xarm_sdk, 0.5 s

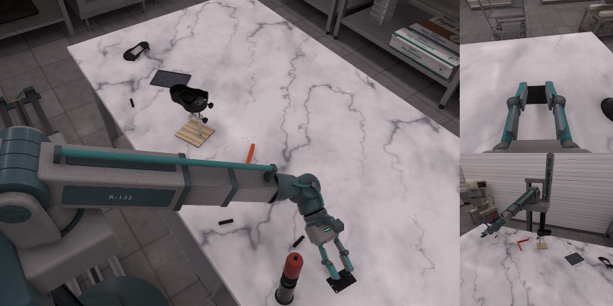R 597 -401 48, -9 -86 -51, -100 10 0, 33. Base. Camera 141 -568 972, 36 54 -76, 83 -56 0
arm.set_servo_cartesian([596.6, -400.5, 47.5, -180.0, -59.5, -95.7])
arm.set_gripper_position(289)
base.move(0.0, 0.0, 0.0)

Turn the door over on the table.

arm.set_servo_cartesian([588.0, -400.9, 30.1, -179.9, -59.6, -95.3])
base.move(0.0, 0.2, 0.0)
